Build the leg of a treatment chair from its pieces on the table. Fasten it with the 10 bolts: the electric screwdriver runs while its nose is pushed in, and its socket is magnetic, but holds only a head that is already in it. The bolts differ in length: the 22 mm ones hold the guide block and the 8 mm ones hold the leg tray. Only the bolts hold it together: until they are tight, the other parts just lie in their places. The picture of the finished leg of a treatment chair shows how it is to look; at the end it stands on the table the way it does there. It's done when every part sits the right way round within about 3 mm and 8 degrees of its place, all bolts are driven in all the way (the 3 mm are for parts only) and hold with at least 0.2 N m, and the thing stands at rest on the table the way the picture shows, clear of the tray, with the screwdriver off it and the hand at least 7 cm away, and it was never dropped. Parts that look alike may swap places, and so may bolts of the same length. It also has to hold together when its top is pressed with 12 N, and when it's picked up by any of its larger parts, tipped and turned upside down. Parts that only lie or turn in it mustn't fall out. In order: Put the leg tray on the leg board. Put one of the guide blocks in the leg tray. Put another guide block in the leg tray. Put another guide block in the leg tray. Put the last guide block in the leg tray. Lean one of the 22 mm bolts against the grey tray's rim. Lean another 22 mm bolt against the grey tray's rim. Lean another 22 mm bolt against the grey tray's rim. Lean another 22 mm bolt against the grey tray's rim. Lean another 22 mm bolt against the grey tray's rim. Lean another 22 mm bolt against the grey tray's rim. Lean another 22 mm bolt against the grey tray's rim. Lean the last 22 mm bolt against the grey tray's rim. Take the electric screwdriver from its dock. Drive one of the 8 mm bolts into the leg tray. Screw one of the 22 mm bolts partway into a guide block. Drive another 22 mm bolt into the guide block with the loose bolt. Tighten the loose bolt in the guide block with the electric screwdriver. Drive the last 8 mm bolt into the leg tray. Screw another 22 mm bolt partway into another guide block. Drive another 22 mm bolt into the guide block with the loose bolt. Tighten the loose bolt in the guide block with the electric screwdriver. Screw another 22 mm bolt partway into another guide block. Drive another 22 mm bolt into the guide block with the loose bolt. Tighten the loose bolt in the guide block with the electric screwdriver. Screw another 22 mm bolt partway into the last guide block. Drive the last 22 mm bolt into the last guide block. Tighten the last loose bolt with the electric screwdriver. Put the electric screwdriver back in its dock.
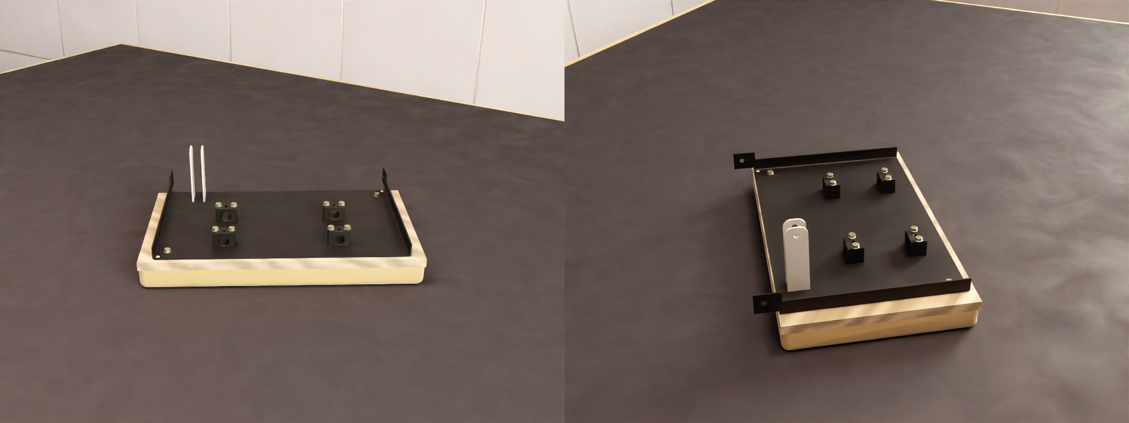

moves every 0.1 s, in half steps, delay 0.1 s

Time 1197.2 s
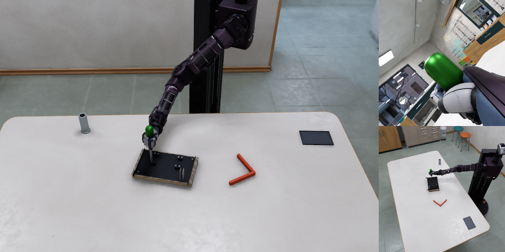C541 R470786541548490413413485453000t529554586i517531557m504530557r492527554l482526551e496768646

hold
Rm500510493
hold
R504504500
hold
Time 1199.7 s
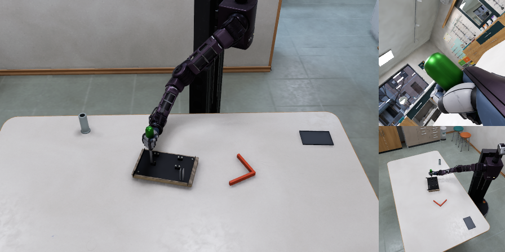C541 R470787541548490413413486453000t529554586i517531557m505530557r492526554l482526551e496768645

hold
R503504501
hold
Rr499510493
R503506501
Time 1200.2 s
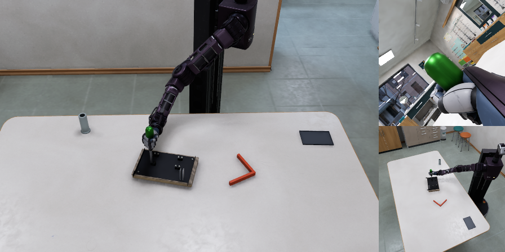C541 R470787541548491413413485453000t529554586i517531557m505530557r493526552l482526551e496768645

hold
hold
R504504500r499510494
hold
Rr499511495
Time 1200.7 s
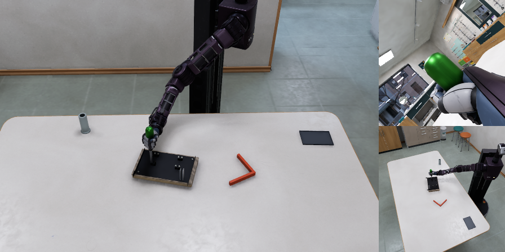C541 R470787541548491413413485453000t529554586i517531557m505530557r493526553l482526551e496768645

R503506501
Rl500508489
R503504501
hold
Rr498510494
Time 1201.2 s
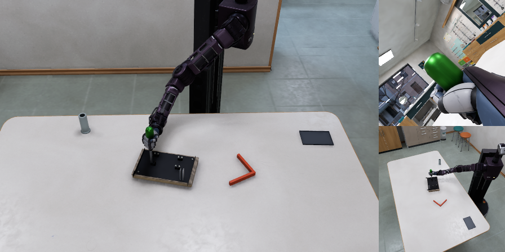C541 R470787541548491413413485453000t529554586i517531558m505530557r493526553l482526552e496768645

R503506501
hold
hold
hold
hold
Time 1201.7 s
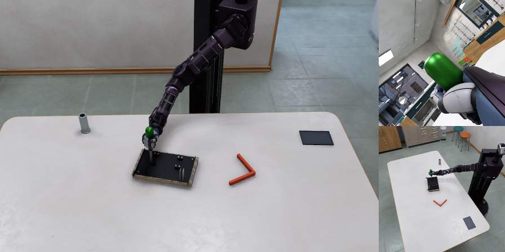C541 R470787541548491413413486453000t529554586i517531558m505530557r492526553l482526552e496768645

hold
hold
hold
hold
hold
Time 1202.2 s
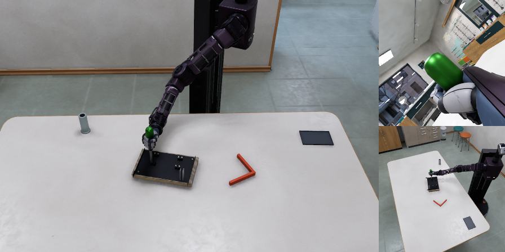C541 R470787541548491413413486453000t529554586i517531558m505530557r492526553l482526552e496768645

hold
R503504503
R504498505497494499500
R503494507497490497500
R503490507r499511495l501507488
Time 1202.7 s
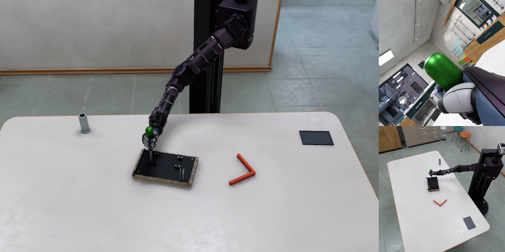C541 R470787542549491413413486453000t529554586i517531558m505530557r492526553l482526552e496768645

R500488506
R502484506
R503480503
Rr499510493
hold
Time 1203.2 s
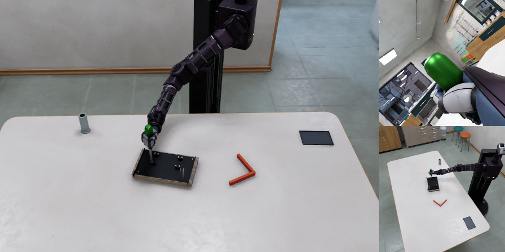C541 R470784542552489415415486450000t529554586i517531558m505530557r492527555l482526552e494766647

R503498501501500502500
hold
hold
R505496502r499510493l500507487
hold
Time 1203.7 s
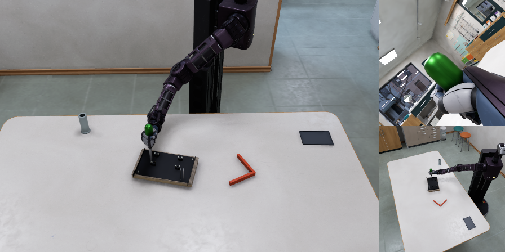C541 R470784542552489415415486450000t529554586i517531558m505530557r492527554l482526552e494766647

hold
Rr499510492
hold
hold
hold
hold
hold
hold
Rl501508488
Rr498510492
Ri501508487
hold
hold
hold
hold
hold
Rr499510493
hold
hold
Ri500508488
hold
Rr499510492
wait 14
Rl500508488
hold
hold
hold
hold
hold
hold
Rr500510493
hold
hold
hold
Rr499510492
hold
hold
Rr498510492
hold
hold
R509496501
R518494497
R523494498
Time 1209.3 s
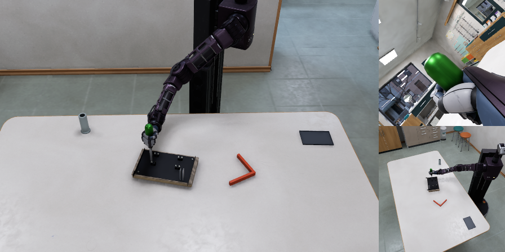C541 R470784542552489415415486450000t529554586i517531557m505530557r492526554l482526551e494766647

R523496498
R515498501
R511496500
Rr499510493
hold
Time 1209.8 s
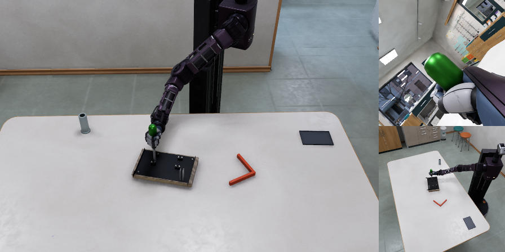C541 R474783541552489415415486450000t529554586i517531557m505530557r492526554l482526551e495768649

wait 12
R503498501
R503502501r499510492
R502506499
R504506499
R504506499
R504508500
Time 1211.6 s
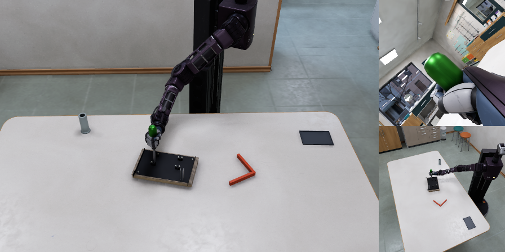C541 R474784541552489415415486450000t529554586i517531557m505530557r492526554l482526551e495768648

R504508499
hold
R503504501
hold
R503506501l500508489
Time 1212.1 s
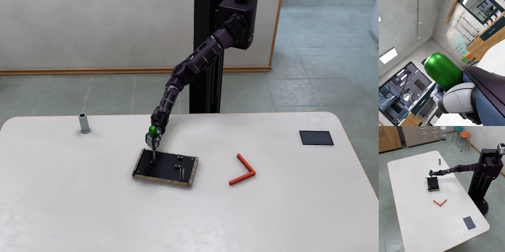C541 R474785541552490415415486450000t529554586i517531557m505530557r492526554l482526551e496768647

hold
hold
R504504500
hold
R505506502
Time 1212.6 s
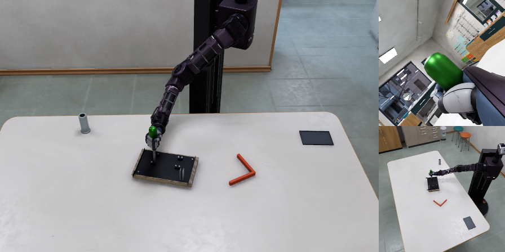C541 R474786541552490415415486450000t529554586i517531557m505530557r492526554l482526551e496768646

hold
R503504503
R501504504
R501506502
R501506502
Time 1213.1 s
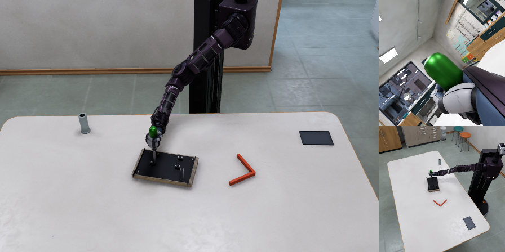C541 R474786541552490415415485450000t529554586i517531557m505530557r492526554l482526552e496768647

hold
R503504501
hold
R503506501
hold
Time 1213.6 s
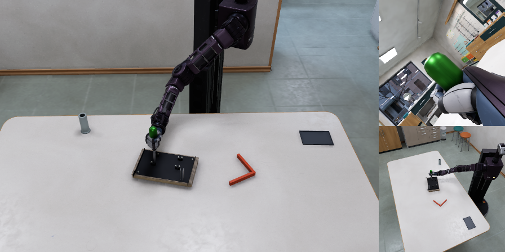C541 R474786541552490415415486450000t529554586i517531557m505530557r492526554l482526552e496768646

hold
hold
hold
hold
R503506501l500508488
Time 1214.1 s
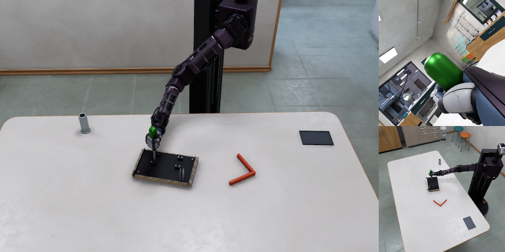C541 R474786541552490415415486450000t529554586i517531557m505530557r492526554l482526552e496768646

hold
hold
hold
hold
hold
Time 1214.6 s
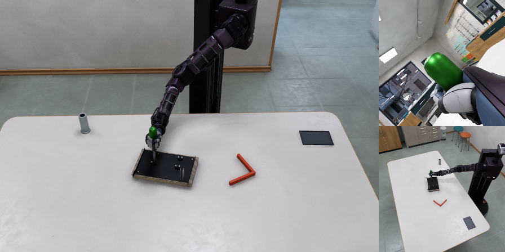C541 R474787541552490415415486450000t529554586i517531557m505530557r492526554l482526551e496768646

hold
hold
hold
R503506501
hold
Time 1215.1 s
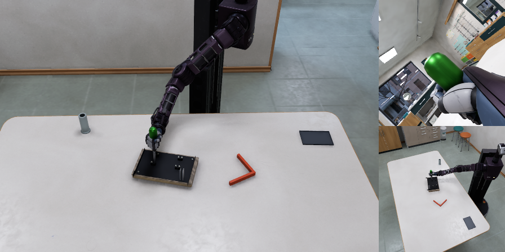C541 R474787541552490415415486450000t529554586i517531557m505530557r492526554l482526551e496768646

hold
hold
Rr498510493
hold
hold
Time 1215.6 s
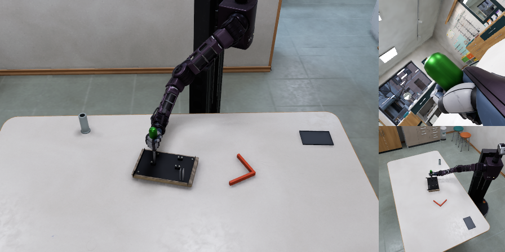C541 R474787541552490415415486449000t529554586i517531557m505530557r492526554l482526551e496768646

hold
hold
hold
Re495486491
hold
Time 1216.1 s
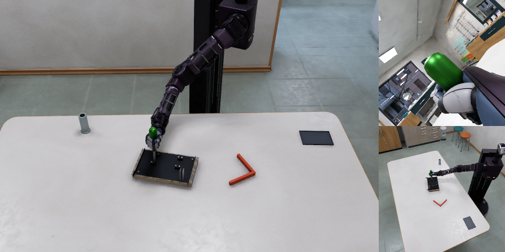C541 R474787541552490415415486450000t529554586i517531557m505530557r492526554l482526551e496768646

hold
Rr499510492
R503502503497498499500l501508488
R502498506497494499500
R501494508497492499500
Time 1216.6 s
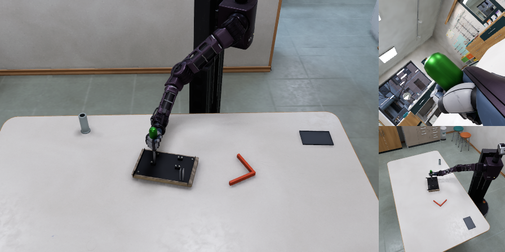C541 R474787541552491415415486449000t529554586i517531557m505530557r492526554l482526551e495766645

R501490508
R500488506
R501484504
R504480505
R504486505i501508489
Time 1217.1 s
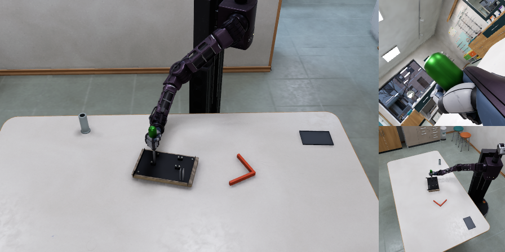C541 R474785542555489417417486447000t529554586i517531557m505530557r492526554l482526551e493764646

Rr499510492
R504496499500498500500
R504496500
Rl500508489
hold
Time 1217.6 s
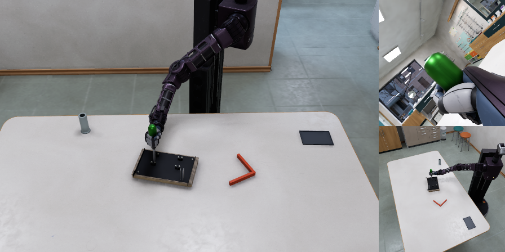C541 R474783542556489418417486446000t529554586i517531558m505530557r492526554l482526551e493763647

hold
R503498501
hold
Ri500508488
hold
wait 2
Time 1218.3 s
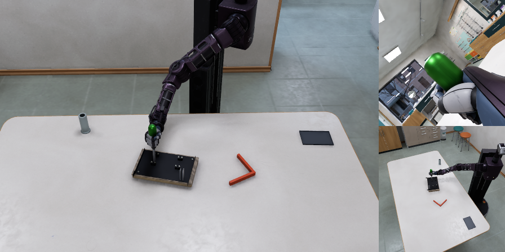C541 R474784542556488418417486446000t529554586i517531558m505530557r493526554l482526551e493763647

hold
hold
Rl500507488
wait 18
Rr500510492l501508487
hold
hold
hold
hold
Rr499510493
hold
hold
Rr498510492
hold
hold
hold
hold
Ri501508487l500508488
hold
hold
hold
hold
hold
hold
hold
hold
hold
hold
Ri500508488
hold
hold
hold
hold
hold
hold
hold
hold
hold
hold
hold
hold
hold
hold
hold
hold
hold
Rr499510492
hold
hold
hold
hold
hold
hold
hold
hold
hold
hold
hold
hold
Rm499510492
hold
hold
hold
hold
hold
hold
hold
hold
Rm500510493
hold
hold
hold
hold
hold
Rr500510492
hold
hold
hold
hold
Rr499510492
hold
hold
Rm500511493r498510492
hold
hold
hold
hold
hold
hold
hold
hold
hold
hold
hold
Rm500510493
hold
R503488503l501508489
R503466503
R503440503
R503418503
R504414500
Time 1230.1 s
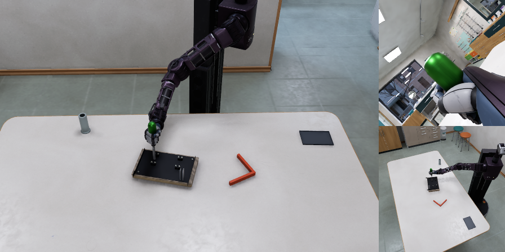C541 R474778542556489418417486446000t529554586i517531557m505530557r492526554l482526552e490762649

R504424500l500508488
R504446500
R503470501
hold
hold
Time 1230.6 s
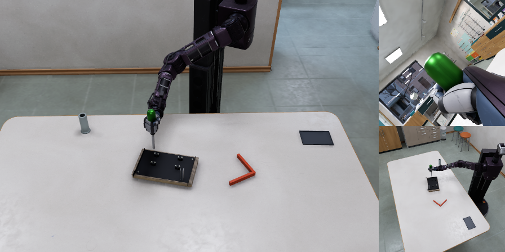C541 R474763542556489418417486446000t529554586i517531557m505530557r492526554l482526552e486756654

R505498502
hold
Rr499510492
hold
B499500498
Ri501508488 B496499491
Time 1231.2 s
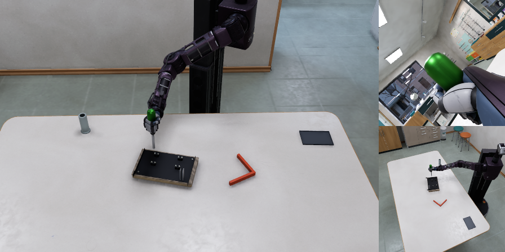C541 R474763542556488418417486446000t529554586i517531557m505530557r492526554l482526552e486756654

B492497479
B486495466
Rl500507488 B481494455
B477493445
B474492435
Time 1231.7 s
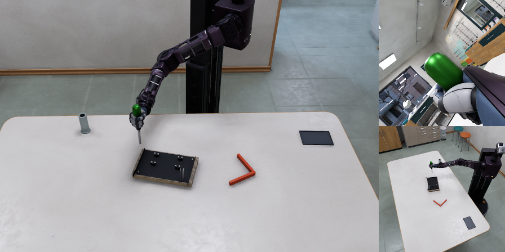C541 R454763550548489413413486454000t529554586i517531557m505530557r492526554l482526552e475756661

B471491428
Rm499510492 B468491423
B467490420
B466490418
B467490420
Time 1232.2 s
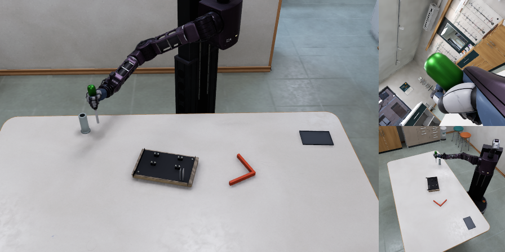C541 R398763585524489404404486478000t529554586i517531557m504530557r492526554l481526552e448756686

B468491424
B471492429
B474493437
Ri500508488 B478493446
Rm500510493 B482494456
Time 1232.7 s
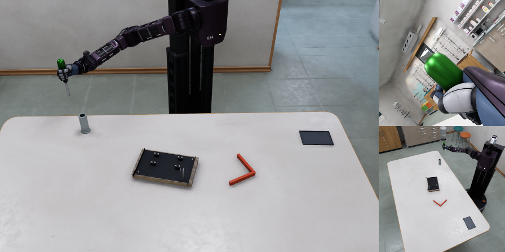C541 R353763635498488401401486504000t529554586i517531557m504529557r492526554l481526552e428756719

B487495468
Rr500510493 B492497480
hold
Rl501508488
hold
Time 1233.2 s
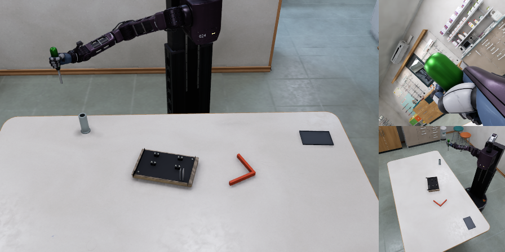C541 R339763657488488401402486514000t529554586i517531557m504530557r493526554l481526552e422756733

hold
Rr499510492
hold
Rr498510492
hold
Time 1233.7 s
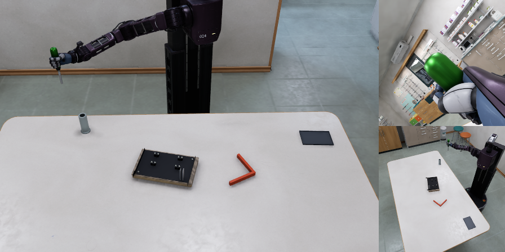C541 R340763656488488401402486514000t529554586i517531557m505530557r493526554l482526552e422756732

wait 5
Rm500511493
hold
hold
hold
R507488495
R511470489l500507488
R525462471500496500500
R545472444501492502500
R562488422501488502500
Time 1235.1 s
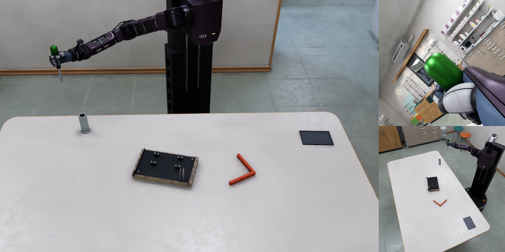C541 R342759653489488401402486513000t529554586i517531557m505530557r492526554l481526552e423756733

R572496410503486501500
R573498407502486499500
R571498406500486500500
R567496407500486500500
R565496408503484501500
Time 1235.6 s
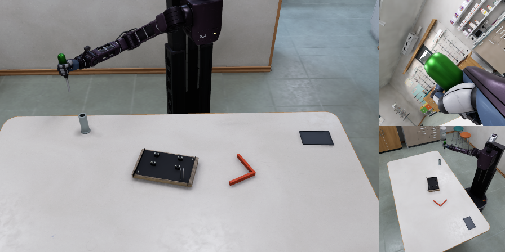C541 R358758631500488401401486502000t529554586i517531557m505530557r492526554l481526552e426767725

R567496412503484501500l501508487
R568498411501486502500
R566502416500488500500m500510493
R557508426502488499500
R539518446
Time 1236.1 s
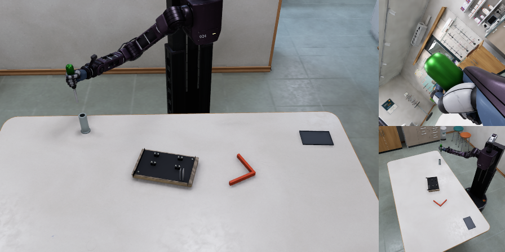C541 R374759610511488401401486491000t529554586i517531557m505530557r492526554l482526551e429775712

R521530472503496501500
R508532493
hold
hold
R504498500
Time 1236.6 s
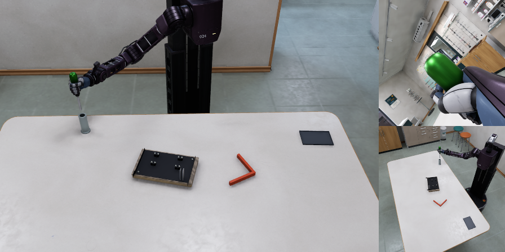C541 R377764605514489402402486488000t529554586i517531557m505530557r492526554l482526551e430777707

Rr499510492
hold
hold
Rm499510493
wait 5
R504502499
R506512498r499510493
R507524495
R506530493
